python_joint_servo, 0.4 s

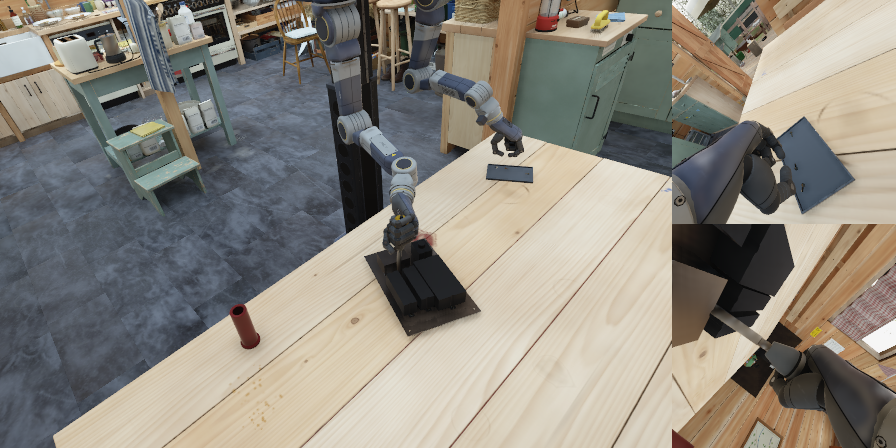R joints 8 10 10 74 -84 -35 -5, 506 -506 927, -2 -99 -11, 99 0 -14, 0, tips 36 63 103, 19 35 71, 6 34 70, -9 31 65, -22 31 61. L joints 9 -7 -21 97 -27 -62 43, 426 184 814, -1 0 -100, -90 -43 1, 3, tips 18 -34 107, 18 -60 108, 7 -43 74, -10 -40 66, -21 -39 60. Torso joints 677. Base. Camera 1006 -995 1562, -63 46 -62, 66 74 -12
right.servo_j([0.132, 0.168, 0.181, 1.286, -1.471, -0.619, -0.082])
right.gripper.move(0.000)
right.move_thumb(0.036, 0.063, 0.103)
right.move_index(0.019, 0.035, 0.071)
right.move_middle(0.006, 0.034, 0.070)
right.move_ring(-0.009, 0.031, 0.065)
right.move_little(-0.022, 0.031, 0.061)
left.servo_j([0.162, -0.124, -0.368, 1.693, -0.465, -1.086, 0.747])
left.gripper.move(0.003)
left.move_thumb(0.018, -0.034, 0.107)
left.move_index(0.018, -0.060, 0.108)
left.move_middle(0.007, -0.043, 0.074)
left.move_ring(-0.010, -0.040, 0.066)
left.move_little(-0.021, -0.039, 0.060)
torso.move(0.677)
base.move(0.000, 0.000, 0.000)

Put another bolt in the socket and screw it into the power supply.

right.servo_j([0.133, 0.149, 0.172, 1.271, -1.546, -0.620, 0.023])
right.move_thumb(0.034, 0.066, 0.102)
right.move_index(0.021, 0.044, 0.057)
right.move_middle(0.006, 0.044, 0.059)
right.move_ring(-0.009, 0.041, 0.052)
right.move_little(-0.021, 0.040, 0.050)
left.servo_j([0.162, -0.121, -0.369, 1.691, -0.464, -1.087, 0.747])
left.move_thumb(0.018, -0.033, 0.107)
left.move_index(0.018, -0.061, 0.108)
left.move_ring(-0.010, -0.040, 0.067)
